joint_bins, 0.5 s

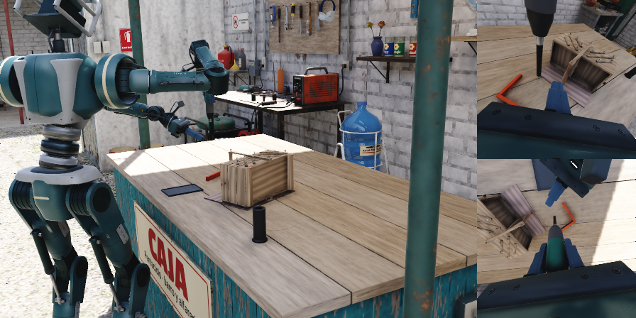R joints 82 62 -62 102 -100 108 -109, 471 -352 354, 13 -10 -99, 58 82 0, 32. L joints 72 -12 -100 66 -98 16 -7, 424 -320 207, 11 -87 -47, -99 -12 -1, 0. Torso joints 453. Base. Camera -1367 -1168 599, 91 35 -24, 35 -94 -3

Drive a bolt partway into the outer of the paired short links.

128 128 128 128 128 128 128 0 128 127 128 128 128 128 128 0 128 107 105 128
